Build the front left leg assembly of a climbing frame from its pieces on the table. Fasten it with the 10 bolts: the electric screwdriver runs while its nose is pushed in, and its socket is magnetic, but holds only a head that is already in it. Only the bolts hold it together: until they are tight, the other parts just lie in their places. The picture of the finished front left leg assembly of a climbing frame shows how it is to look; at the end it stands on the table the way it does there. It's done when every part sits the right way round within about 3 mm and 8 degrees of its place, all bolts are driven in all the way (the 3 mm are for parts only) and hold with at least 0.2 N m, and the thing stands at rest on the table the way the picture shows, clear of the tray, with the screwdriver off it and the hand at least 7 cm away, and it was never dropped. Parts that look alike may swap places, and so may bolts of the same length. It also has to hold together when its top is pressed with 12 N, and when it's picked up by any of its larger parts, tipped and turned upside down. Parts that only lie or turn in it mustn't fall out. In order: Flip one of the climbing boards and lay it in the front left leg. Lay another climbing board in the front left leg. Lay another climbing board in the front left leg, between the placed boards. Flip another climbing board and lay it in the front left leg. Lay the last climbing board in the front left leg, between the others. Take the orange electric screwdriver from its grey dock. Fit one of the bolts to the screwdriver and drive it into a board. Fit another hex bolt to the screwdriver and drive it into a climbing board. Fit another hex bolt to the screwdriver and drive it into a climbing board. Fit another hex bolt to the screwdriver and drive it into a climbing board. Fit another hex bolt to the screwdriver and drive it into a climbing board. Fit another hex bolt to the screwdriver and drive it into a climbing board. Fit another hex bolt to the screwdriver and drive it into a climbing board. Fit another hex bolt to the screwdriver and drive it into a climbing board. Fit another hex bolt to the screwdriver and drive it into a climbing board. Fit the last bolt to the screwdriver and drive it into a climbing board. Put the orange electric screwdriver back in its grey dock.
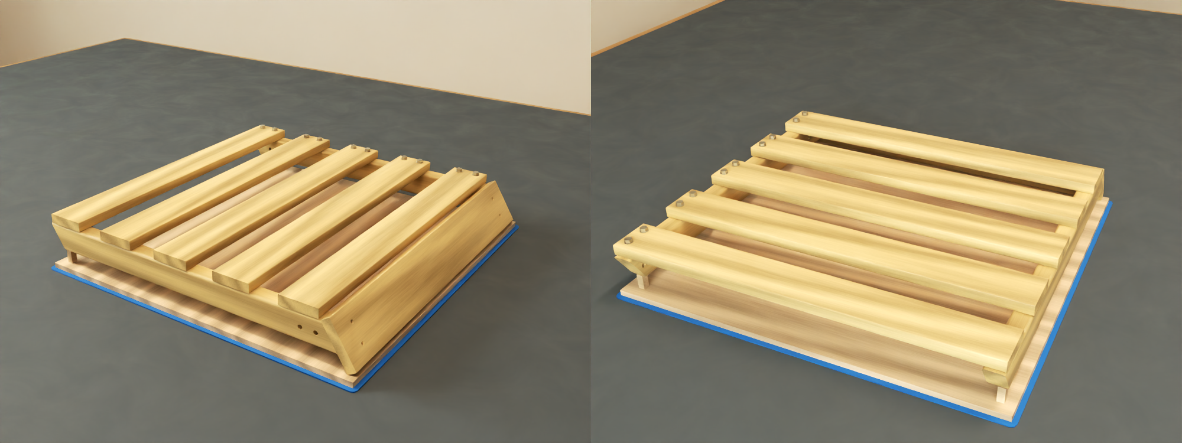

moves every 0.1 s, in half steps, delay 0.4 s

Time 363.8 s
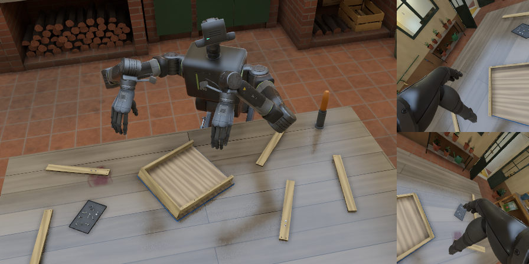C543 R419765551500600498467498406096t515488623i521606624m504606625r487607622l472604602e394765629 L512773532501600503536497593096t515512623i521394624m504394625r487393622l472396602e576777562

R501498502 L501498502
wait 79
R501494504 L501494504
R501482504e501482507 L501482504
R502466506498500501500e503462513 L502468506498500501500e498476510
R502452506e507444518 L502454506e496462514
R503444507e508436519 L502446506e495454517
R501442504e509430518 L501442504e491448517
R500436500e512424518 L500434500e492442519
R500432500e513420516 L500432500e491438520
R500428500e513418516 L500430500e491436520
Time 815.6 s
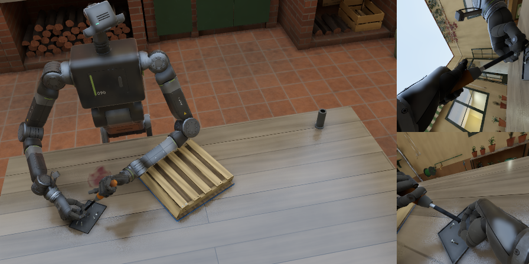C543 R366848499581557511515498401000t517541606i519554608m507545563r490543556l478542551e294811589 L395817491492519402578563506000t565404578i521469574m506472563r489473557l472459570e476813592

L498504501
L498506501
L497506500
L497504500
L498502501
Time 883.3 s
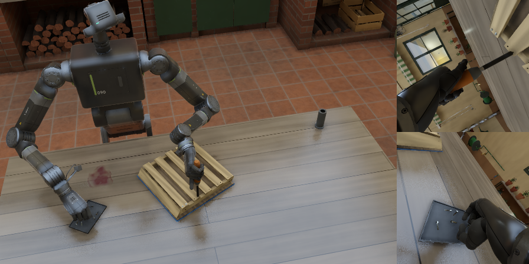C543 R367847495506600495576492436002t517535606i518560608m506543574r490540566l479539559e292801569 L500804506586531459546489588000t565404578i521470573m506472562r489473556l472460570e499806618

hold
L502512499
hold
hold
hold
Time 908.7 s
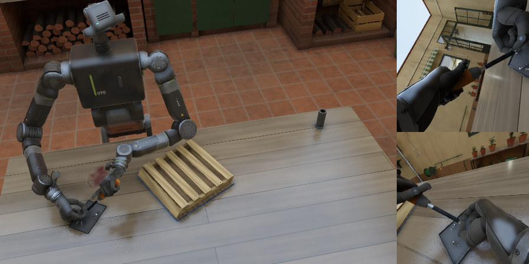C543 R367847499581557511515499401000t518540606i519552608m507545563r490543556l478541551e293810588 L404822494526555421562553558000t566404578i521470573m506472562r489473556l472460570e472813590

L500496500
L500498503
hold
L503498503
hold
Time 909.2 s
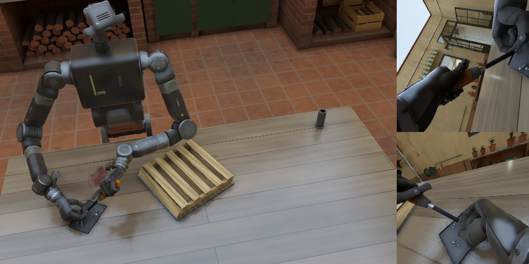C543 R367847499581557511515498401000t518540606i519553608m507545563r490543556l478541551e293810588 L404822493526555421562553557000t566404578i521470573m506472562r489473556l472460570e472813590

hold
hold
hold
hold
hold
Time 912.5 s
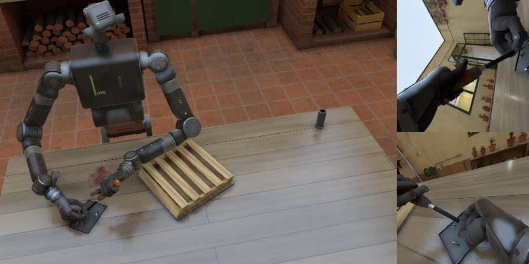C543 R367847499581557511515499401000t518540606i519553608m507545563r490543556l478541551e293810588 L400819492508534406575560528000t566404578i521470573m506472562r489473556l472460570e478812592

L505506506524476504500
L505506506524476504500
L508506507525474506500
L508506507525474506500
L506504508524474504500
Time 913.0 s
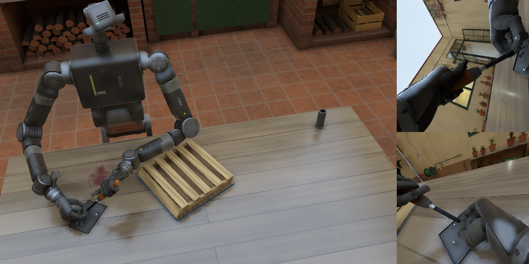C543 R367847499581557511515498401000t518540606i519553608m507545563r490543556l478541551e293810588 L401820492514542410571559539000t566404578i521470573m506472562r489473556l472460570e475814593

L505504509524476504500
L506504511524476504500
L506504511524474504500
L505502509524474504500
L505502509525474506500
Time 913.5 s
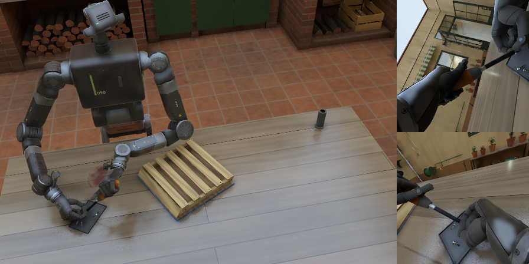C543 R367847499581557511515499401000t518540606i519553608m507545563r490543556l478541551e293810588 L404823494530560426558550564000t566404578i521470573m506472562r489473556l472460570e467816592

L503502510524474504500
L503502510524476504500
L502500506517484502500
L503498503508492501500
hold
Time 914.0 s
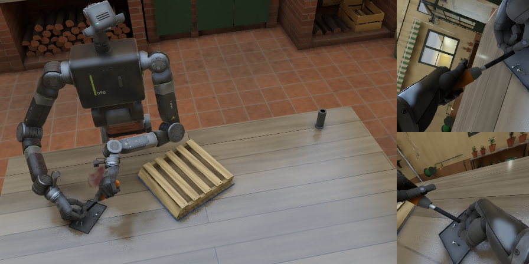C543 R367847499581557511515498401000t518540606i519553608m507545563r490543556l478541551e293810588 L406826497541575448540536584000t566404578i521470573m506472562r489473556l472460570e456817590

hold
Le398528584
Rt501505498
hold
hold
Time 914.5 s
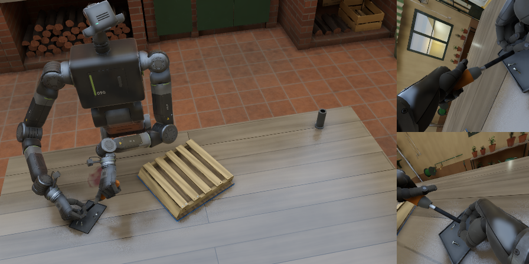C543 R367848499581557511515499401000t518540606i519553608m507545563r490543556l478541551e293810588 L406827499545581463529526592000t566404578i521470573m506472562r489473556l472460570e450817589

R504498499
hold
hold
hold
hold
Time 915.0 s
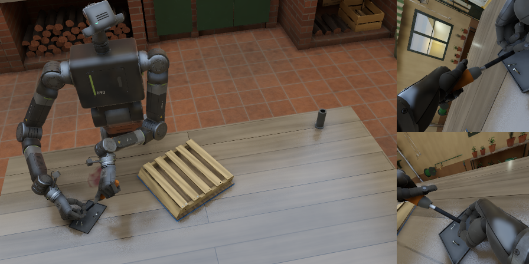C543 R366847499581557511515498401000t518540606i519553608m507545563r490543556l478541551e293810588 L406827499545581463529526592000t566404578i521470573m506472562r489473555l472460570e437821599

hold
hold
hold
hold
hold
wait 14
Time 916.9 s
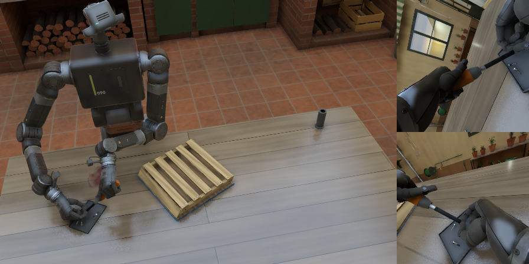C543 R367847499581557511515498401000t518540606i519553608m507545563r490543556l478541551e293810588 L406827499545581463529526592000t566404578i521470573m506472562r489473555l472460570e437821599

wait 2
L503496500e511498491
Rt500502499i500497498 Le520498487
Rt500499500i500501500
L503496500e511498491
Rt500498500i500502500
Rt500497500i500503500
R501500502t500495500i499505500m500499502r500499501l500499501
Rt500497500i499505500m500499505r500500503l501499504
Rt500498500m500498507r500499504l501499503
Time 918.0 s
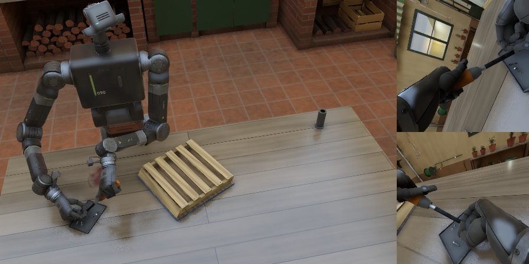C543 R367847499581557511515498401000t517539606i519553608m507545563r490543556l478541551e293810588 L406827499545581463529526592000t566404578i521470573m506472562r489473555l472460570e440820597

Rm500499507r500496505l501499506
Rm500500505r500498506
Rm500501503l500499504 L503496500
Rm500500502r500501503 L503494500e512498490
Rm500500502r500500502 L511488501e529494482
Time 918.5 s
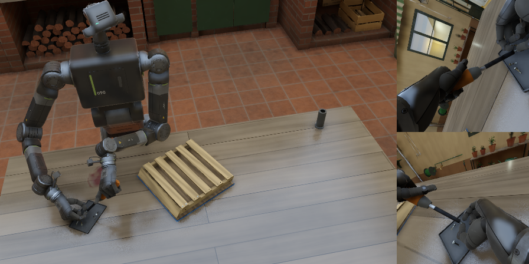C543 R367847499581557511515498401002t517535606i518559608m507544568r490543559l478540554e293810588 L406827499545581463529526592000t566404578i521470573m506472562r489473555l472460570e440820597

L521478504500500500500e540492476
L537460504499500496500
L552442504501502489500
L567426503503504482500e540486473
L577418503504504476500
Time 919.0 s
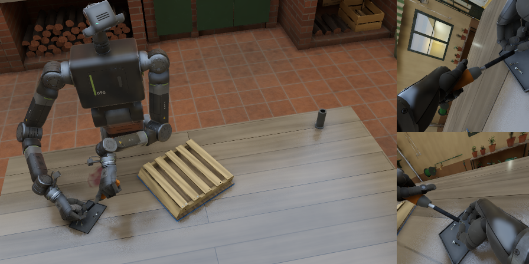C543 R367847499581557511515498401002t517535606i518560608m507543573r490541565l478539559e293810588 L407826499545581463529526592000t566404578i521470573m506472562r489473555l472460570e443820595

R503498500498498501500 L584420502503504472500
R503498500495496504500 L588428501505502471500
R502498499485490507500 L598442501503504469500
R499496498472480513500 L608458503503504469500
R500494497460468517500 L612472505503504469500
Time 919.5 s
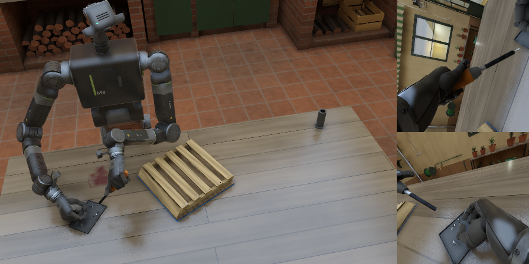C543 R367847499581557511515498401002t517535606i518560608m507543574r490540566l478539559e293810588 L421811500554575462534521591000t566404578i521470573m506472562r489473555l472460570e454817589

R500494497453460522500 L613474504503504469500
R500496497452454523500 L615476503503504469500
R500496497452448526500 L616476504503504469500
R500494497454446526500 L616482507505504471500
R499494498460444527500 L615486513503504472500
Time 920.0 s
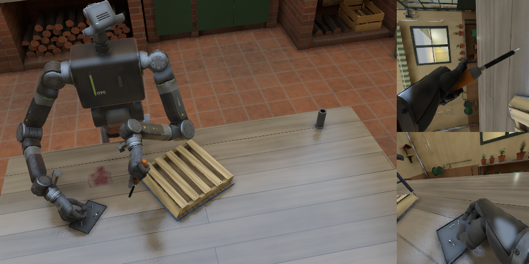C543 R367847498575566511529483406002t517535606i518560608m507543574r490540566l478539559e294810586 L447797500572558461542508590000t566404578i521470573m506472562r489473555l472460570e472812586

R499494498464442526500 L612500515502502478500
R500496500466440525500 L604514514502502483500
R500496500469438522500 L582524509502502490500
R499498498473436517500 L552530504
R500498497474432513500 L524526501499500498500
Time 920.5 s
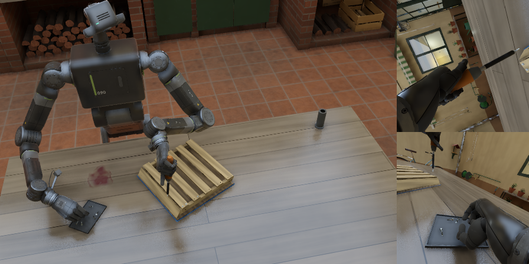C543 R367845497553585510572462442002t517535606i518560608m507543574r490540566l478539559e295808577 L477791501583538460546493589000t566404578i521470573m506472562r489473555l472460570e495803596

R499500498478430510500 L510516500
R500500500481430508500 L500504500500500500500
R500500503482430507500
R501500502483430508500
R498500501483428508500 L500496503
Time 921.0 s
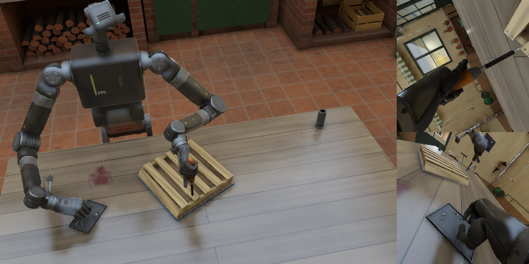C543 R368845497531595509595469501002t517535606i518560608m507543574r490540566l478539559e301802561 L495797503586530459546488588000t566404578i521470573m506472562r489473555l472460570e506798608

R500500500486428508500
R498502501489428509500
R500502500489428509500
R498500501492428509500
R500500503492430509500
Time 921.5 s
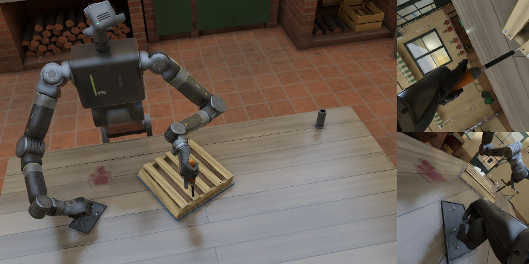C543 R369845498519598509577480561002t517535606i518560608m507543574r490540566l478539559e312795546 L495798502586530459546488588000t566404578i521470573m506472562r489473555l472460570e506798609

R498500504495432509500e547472475
R498500504496446508500
R498498501499462506500e523474481
R498500501500480503500
hold
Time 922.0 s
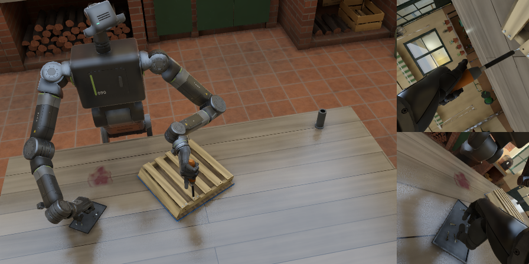C543 R369846499506599508525491596002t517535606i518560608m507543574r490540566l478539559e327788536 L495798502586530459546488588000t566404578i521470573m506472562r489473555l472460570e506798609

R498498501500498500500
hold
hold
hold
hold
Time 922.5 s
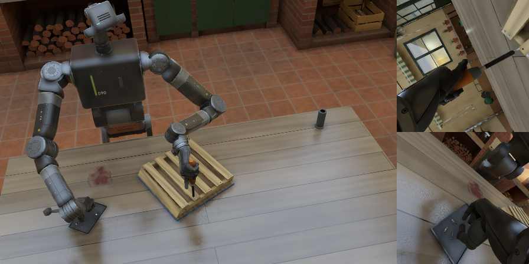C543 R368847500499600507495493600002t517535606i518560608m507543574r490540566l478539559e332783533 L495798502586530459546488588000t566404578i521470573m506472562r489473555l472460570e506799609

hold
hold
hold
hold
hold
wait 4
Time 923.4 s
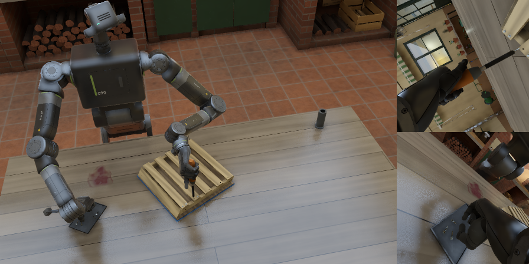C543 R368847500499600508495492600002t517535606i518560608m507543574r490540566l478539559e332783533 L495798502586530459546488588000t566404578i521470573m506472562r489473555l472460570e506799609

hold
hold
hold
hold
hold
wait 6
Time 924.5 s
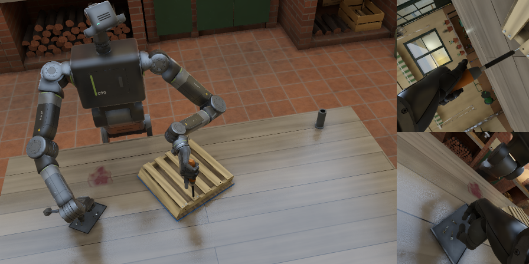C543 R368847500499600508495492600002t517535606i518560608m507543574r490540566l478539559e332783533 L495798502586530459546488588000t566404578i521470573m506472562r489473555l472460570e506799609

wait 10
L500496503
L501496504
L502496506
L502498506
hold
L500500503
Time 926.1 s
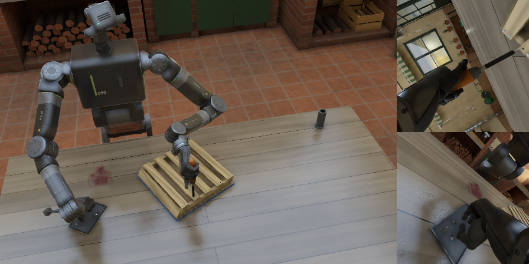C543 R368847500499600508495492600002t517535606i518560608m507543574r490540566l478539559e332783533 L495798502586530459546488588000t566404578i521470573m506472562r489473555l472460570e506799609

L500502503
L500504503
L497504503
L497504503
L498504501
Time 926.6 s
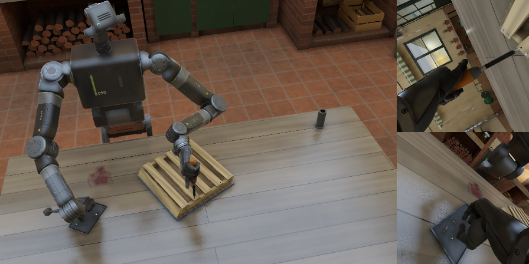C543 R368847500499600508495492600002t517535606i518560608m507543574r490540566l478539559e332783533 L496798503586530459546488588000t566404578i521470573m506472562r489473555l472460570e507798610

L498496501
hold
hold
hold
hold
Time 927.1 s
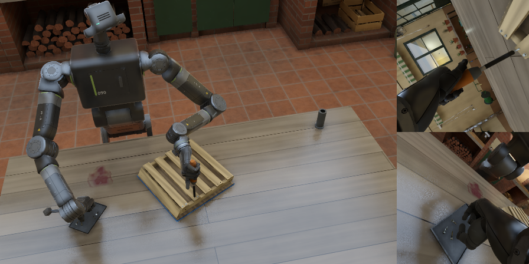C543 R368847500499600508495492600002t517535606i518560608m507543574r490540566l478539559e332783533 L496800503586530459546488588000t566404578i521470573m506472562r489473555l472460570e507799610

hold
hold
hold
hold
hold
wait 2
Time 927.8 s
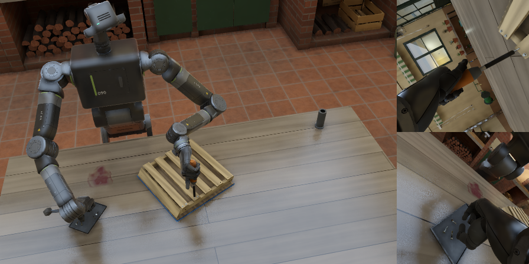C543 R368847500499600508495492600002t517535606i518560608m507543574r490540566l478539559e332783533 L496799503586530459546488588000t566404578i521470573m506472562r489473555l472460570e507798610

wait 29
L495496504
L494498505
hold
L500498503
L504500502
L506500501
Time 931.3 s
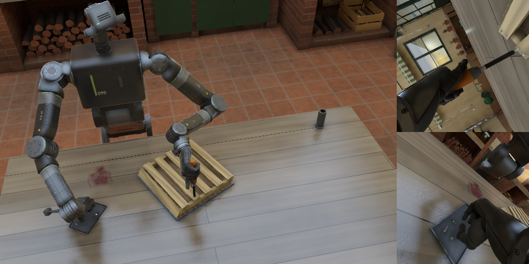C543 R368847500499600508495492600002t517535606i518560608m507543574r490540566l478539559e332783533 L496799503586530459546488588000t566404578i521470573m506472562r489473555l472460570e507799610

hold
L497498500
L493498498
L492498496
L494498499
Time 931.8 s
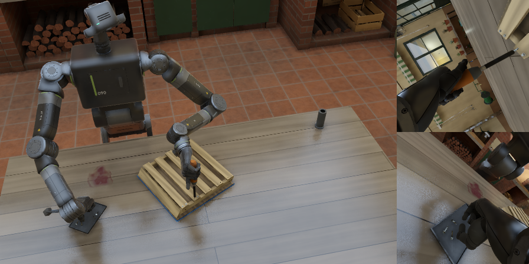C543 R368847500499600508495492600002t517535606i518560608m507543574r490540566l478539559e332783533 L497800503586530459546488588000t566404578i521470573m506472562r489473555l472460570e507798611

L495498504
L496498508
L498498510
L501498507
L501498502
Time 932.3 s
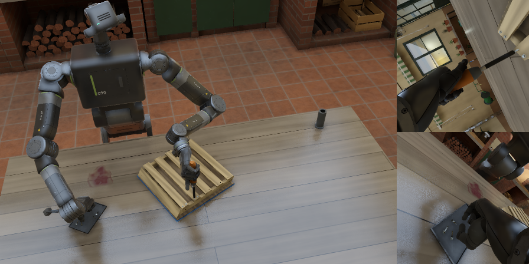C543 R368847500499600508495492600002t517535606i518560608m507543574r490540566l478539559e332783533 L496801503586530459546488588000t566404578i521470573m506472562r489473555l472460570e506799610

L502498499
L502498496
L499498498
L497498503
L495498504
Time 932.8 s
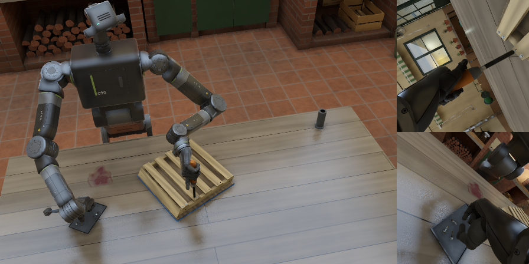C543 R368847500499600508495492600002t517535606i518560608m507543574r490540566l478539559e332783533 L496801504586530459546489588000t566404578i521470573m506472562r489473555l472460570e506799611

hold
hold
hold
hold
Le468532508
